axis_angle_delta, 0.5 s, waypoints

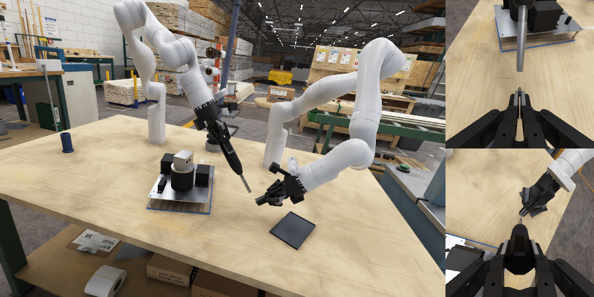R 474 178 235, 0 56 -83, 76 54 36, 34. L 471 328 71, 0 -71 -70, -100 -4 4, 2. Camera 1110 328 501, -89 -22 -39, -28 95 10

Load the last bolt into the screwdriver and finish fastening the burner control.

right position: 0.0 0.0 0.1; rotation: 1.00 -0.09 -0.02 0.2; gripper: 2.4
left position: -0.1 -1.1 1.4; rotation: -0.19 -0.78 -0.60 2.9; gripper: 0.0
